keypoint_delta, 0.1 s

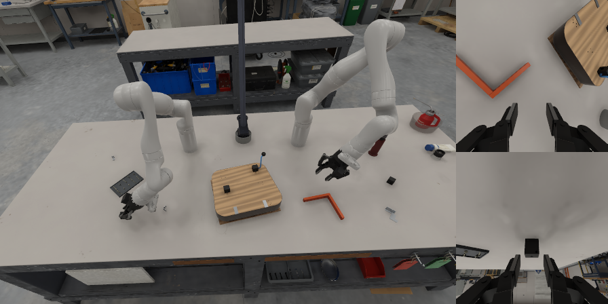R -511 878 521, -71 71 -2, 3 0 -100, 37. L 398 796 637, -45 89 3, -79 -41 45, 46. Camera 929, -3 71 71, 100 5 0

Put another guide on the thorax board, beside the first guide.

R500500500 L547503499509506500518504516
